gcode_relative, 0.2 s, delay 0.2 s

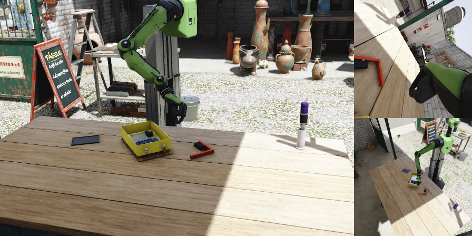R 416 -565 942, 24 -49 -84, 97 16 19, 0, tips 15 43 122, 17 51 123, 6 43 70, -10 40 62. Base. Camera 1360 -1861 1590, -55 75 -37, 81 58 -3

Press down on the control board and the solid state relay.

G91 G1 X-31.4 Y7.4 Z-16.9 A5.9 B1.8 C-4.8 S0.0
M100 (thumb) -3.1 -28.1 14.1
M100 (index) -5.0 28.0 14.2
M100 (middle) 0.1 0.0 7.1
M100 (ring) 0.0 -0.1 7.1
